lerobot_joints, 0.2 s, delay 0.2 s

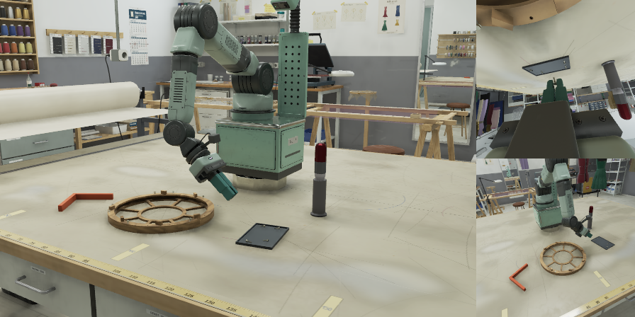R joints 0 56 3 111 75 47 19, 423 149 95, -5 73 -68, -100 -6 0, 6. Camera 1460 827 465, -83 -52 -22, -53 85 0
{"j1.pos": 0.4, "j2.pos": 56.0, "j3.pos": 3.0, "j4.pos": 110.9, "j5.pos": 75.1, "j6.pos": 46.8, "j7.pos": 18.5, "grip.pos": 7}

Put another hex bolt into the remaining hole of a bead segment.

{"j1.pos": 13.8, "j2.pos": 66.0, "j3.pos": 5.1, "j4.pos": 105.3, "j5.pos": 73.4, "j6.pos": 62.4, "j7.pos": 11.0, "grip.pos": 0}
